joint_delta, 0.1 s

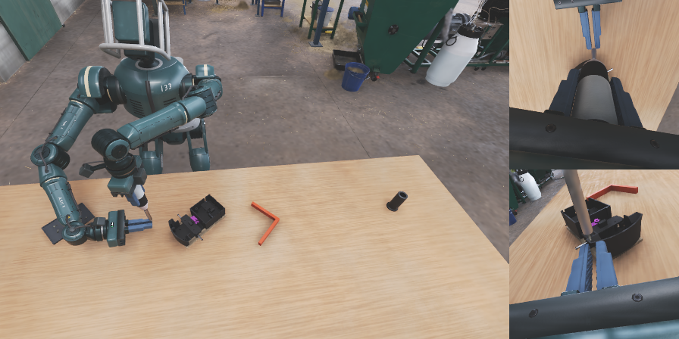R joints 71 25 -87 52 -18 69 -101, 555 -18 84, -16 97 -20, 99 16 0, 7. L joints 113 -2 -105 46 -62 96 -53, 553 -7 248, 0 0 -100, -99 17 0, 37. Torso joints 285. Base. Camera 1007 234 863, -64 15 -75, 15 99 6

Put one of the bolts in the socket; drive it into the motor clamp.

R492520501570496432514501 L511543510557495501445465 B500500500
